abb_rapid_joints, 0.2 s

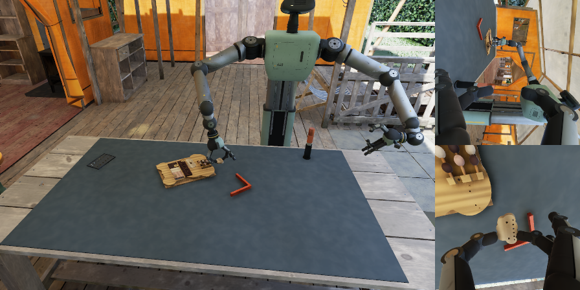R joints 65 59 -94 81 -52 3 -6, 530 -368 104, 10 25 -96, -44 88 18, 29, tips 0 -25 130, 23 77 145, 0 22 131, -23 78 145. L joints 48 66 -91 54 -2 102 -136, 449 409 270, -1 -100 0, 0 0 100, 43, tips 0 31 129, 23 -100 131, 0 -30 130, -23 -102 129. Torso joints 869. Base. Camera 1812 -234 987, -85 -10 -52, -11 99 0
T_ROB_R: MoveAbsJ [65.1,59.2,-93.8,81.1,-52.3,2.9,-5.9], vmax, fine, tool0;
T_ROB_R: g_MoveTo 29.4;
T_ROB_R: Set_thumb [0.0,-25.0,129.6];
T_ROB_R: Set_index [23.0,77.5,145.1];
T_ROB_R: Set_middle [0.0,22.2,130.9];
T_ROB_R: Set_ring [-23.0,77.5,145.2];
T_ROB_L: MoveAbsJ [47.9,65.6,-91.4,54.1,-2.3,101.7,-135.6], vmax, fine, tool0;
T_ROB_L: g_MoveTo 43.5;
T_ROB_L: Set_thumb [0.0,31.2,128.8];
T_ROB_L: Set_index [23.0,-100.2,131.4];
T_ROB_L: Set_middle [0.0,-30.0,130.2];
T_ROB_L: Set_ring [-23.0,-102.4,129.1];
Set_torso [869.4];
Set_base [0.0,0.0,0.0];

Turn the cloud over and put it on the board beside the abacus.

T_ROB_R: MoveAbsJ [65.8,58.4,-95.3,79.1,-53.5,-0.3,-8.5], vmax, fine, tool0;
T_ROB_R: g_MoveTo 15.0;
T_ROB_R: Set_thumb [0.0,-15.8,125.3];
T_ROB_R: Set_index [23.0,78.2,145.2];
T_ROB_R: Set_middle [0.0,6.4,122.9];
T_ROB_L: MoveAbsJ [47.9,65.6,-91.4,54.1,-2.3,101.7,-135.5], vmax, fine, tool0;
T_ROB_L: g_MoveTo 43.8;
T_ROB_L: Set_thumb [0.0,31.8,128.6];
T_ROB_L: Set_index [23.0,-103.3,128.3];
T_ROB_L: Set_middle [0.0,-29.7,130.1];
T_ROB_L: Set_ring [-23.0,-102.5,129.0];
Set_base [-0.1,-0.2,0.0];
